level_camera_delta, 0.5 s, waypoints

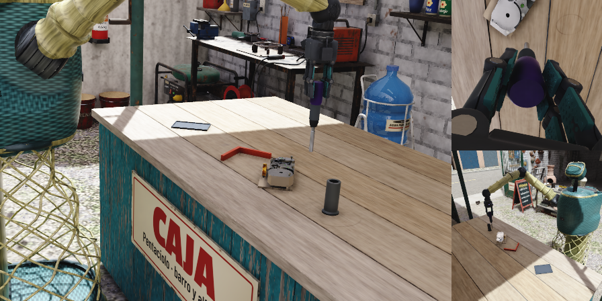R 284 336 1692, 0 100 0, 97 0 22, 35. Base. Camera 643, 2 30 95, 100 -6 0

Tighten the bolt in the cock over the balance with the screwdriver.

R470515627500441500490 B500500500
